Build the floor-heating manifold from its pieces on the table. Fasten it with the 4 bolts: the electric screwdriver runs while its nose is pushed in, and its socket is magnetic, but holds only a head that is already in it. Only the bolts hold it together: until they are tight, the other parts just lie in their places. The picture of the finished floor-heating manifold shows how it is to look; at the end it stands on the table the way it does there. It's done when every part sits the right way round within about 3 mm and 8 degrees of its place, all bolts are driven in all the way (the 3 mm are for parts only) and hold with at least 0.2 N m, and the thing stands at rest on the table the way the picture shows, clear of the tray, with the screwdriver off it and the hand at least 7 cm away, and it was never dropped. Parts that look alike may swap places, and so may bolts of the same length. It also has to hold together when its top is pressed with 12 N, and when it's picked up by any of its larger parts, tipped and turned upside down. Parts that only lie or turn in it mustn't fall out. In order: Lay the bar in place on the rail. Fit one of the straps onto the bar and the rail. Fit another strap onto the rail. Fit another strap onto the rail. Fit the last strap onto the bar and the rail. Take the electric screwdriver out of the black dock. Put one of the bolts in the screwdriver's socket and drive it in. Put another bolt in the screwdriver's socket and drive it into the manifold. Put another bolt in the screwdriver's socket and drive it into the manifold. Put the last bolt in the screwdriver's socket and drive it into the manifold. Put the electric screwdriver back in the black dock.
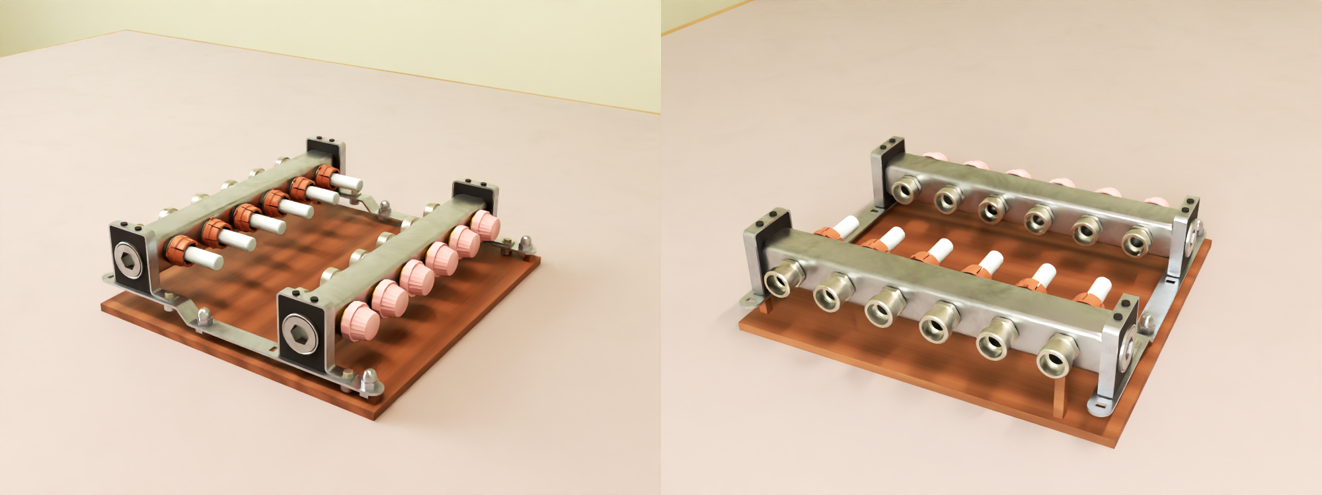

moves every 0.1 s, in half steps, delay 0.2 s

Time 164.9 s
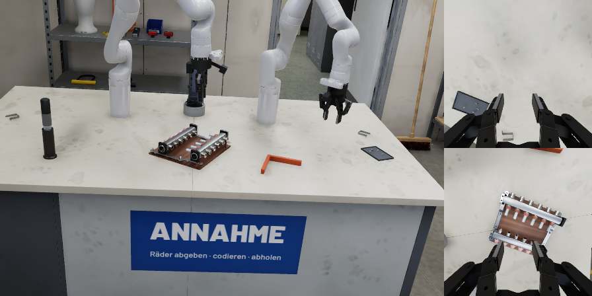C525 R489650675507600498484500401048e424536718 L621671695499600500421499561048e585533733

R476480482494530480500 L544512526500466500500
R477482483493530482500 L543514528501464499500e517508486
R477482480491532483500 L540512528499464499500
R479482485493530485500 L540512528500466500500
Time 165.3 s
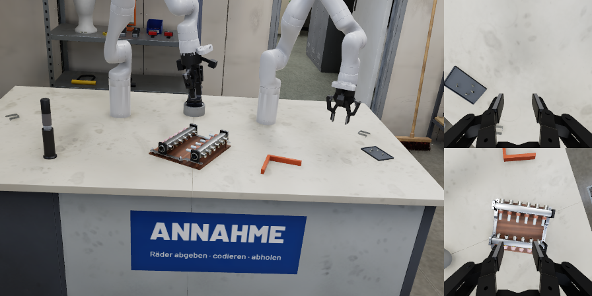C525 R484646672519598492463500407048e415532725 L630673700499600500408499539048e590534732

R479482485491528486500 L543512528500466500500
R484486490493520490500 L541514526500466500500
R490490493496512493500 L541512529501464499500
R496496496497506497500 L539512532501464499500
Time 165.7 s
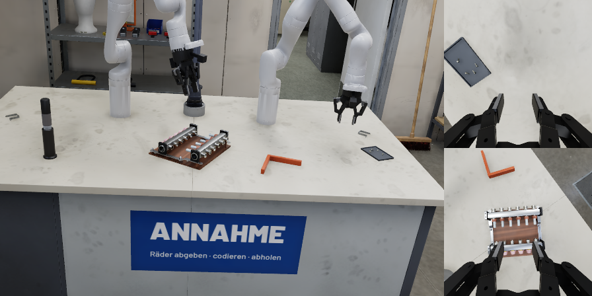C525 R479643668527594481444500417048e408529733 L639676706499600500401499515048e595536730

R497498497 L540510531499464499500
R500500500500500500500 L540514533500466500500
L540514533500466500500
R500500500 L539514535500466500500
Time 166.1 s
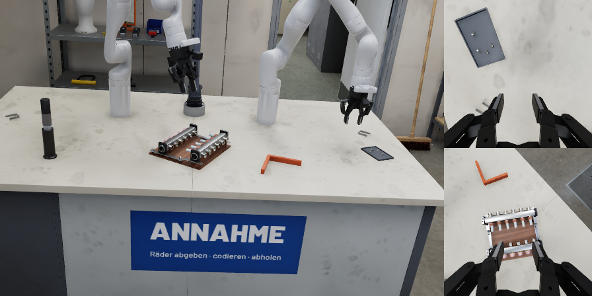C525 R478641667529593477439500421048e407529736 L647679712500600500401500488048e600539728

L540512533499464499500
L537512534500464500500
L536512535500466500500
L536512535500466500500
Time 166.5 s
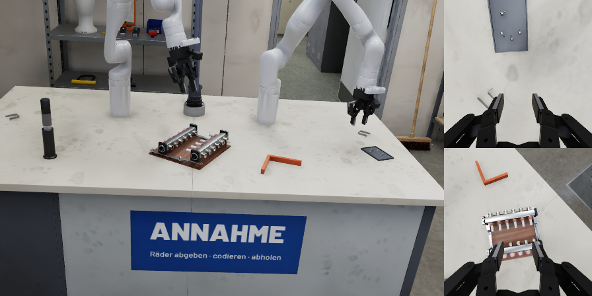C525 R478641667529593478439500421048e407529736 L657682720500600499408500460048e608543728

L536514538500464500500
L536512538500466500500
L534512542501466499500
L532514542501466499500
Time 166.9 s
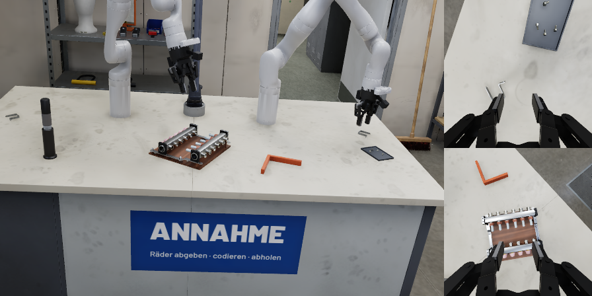C525 R478641667529593478439500421048e407529736 L663684726500600499420499441048e613545728

L526516542500468500500
L517522531499478499500e525518500
L513526518499486499500
L506524506500494500500
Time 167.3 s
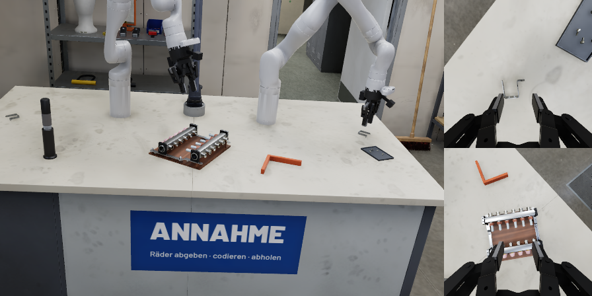C525 R478641667529593478439500421048e407529736 L670687735500600500436500423048e619549728

L503516503
L500510500
hold
hold
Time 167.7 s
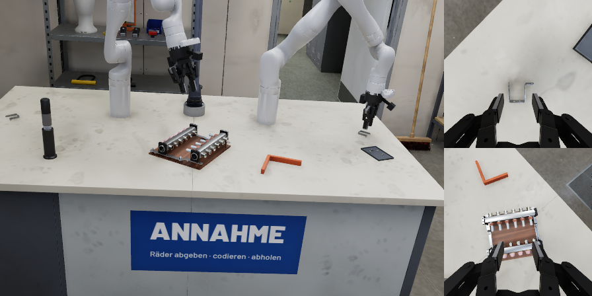C525 R478641667529593478439500421048e407529736 L672692737500600499441499419048e623552728

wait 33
L500502500
L499508501
L499518501
L497526503
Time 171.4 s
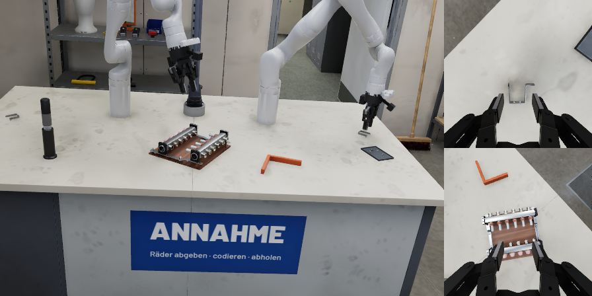C525 R478641667529593478439500421048e407529736 L672692737500600499441500419048e623552728

L497528503
L500524503
L500518500
L500512500
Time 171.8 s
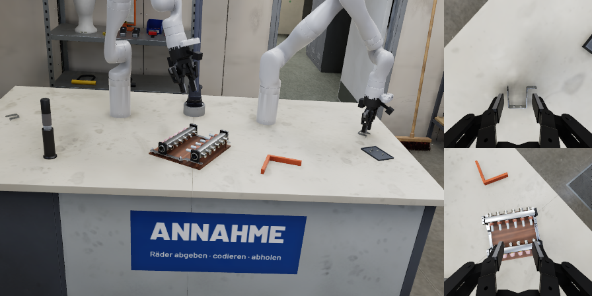C525 R478641667529593478439500421048e407529736 L672698738500600500441500419048e627555728

hold
hold
L500500500500500500460
L500500500500500500460
